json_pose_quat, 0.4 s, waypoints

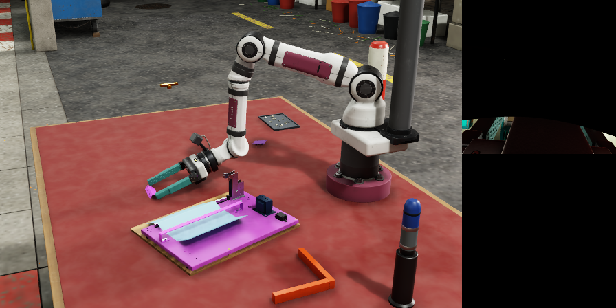R 511 -178 774, 94 0 -34, -1 100 0, 77. Camera 795 1218 1456, -31 -87 -38, -94 34 -2
{"arm": {"position": [0.511, -0.178, 0.774], "rotation": [0.574, -0.003, 0.819, 0.000], "gripper": 0.077}}

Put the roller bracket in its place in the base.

{"arm": {"gripper": 0.039}}
